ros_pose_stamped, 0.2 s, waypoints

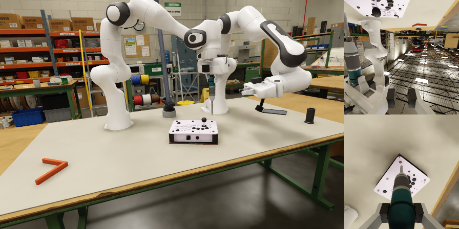R 391 124 1046, 0 1 -100, 98 17 0, 33. L 563 185 1004, -34 -93 -15, 94 -34 -1, 17. Camera 1278 -384 1172, -91 29 -29, 32 95 -5
right_pose: {position: {x: 0.3913, y: 0.1243, z: 1.0461}, orientation: {x: -0.642, y: -0.766, z: -0.005, w: 0.003}}
right_gripper: {position: 0.0335}
left_pose: {position: {x: 0.5628, y: 0.1848, z: 1.0036}, orientation: {x: 0.620, y: 0.438, z: -0.535, w: 0.372}}
left_gripper: {position: 0.0172}

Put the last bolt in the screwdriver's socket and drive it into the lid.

right_pose: {position: {x: 0.3860, y: 0.1283, z: 1.0367}, orientation: {x: -0.642, y: -0.767, z: -0.004, w: 0.004}}
right_gripper: {position: 0.0000}
left_pose: {position: {x: 0.5628, y: 0.1846, z: 1.0036}, orientation: {x: 0.620, y: 0.437, z: -0.535, w: 0.372}}
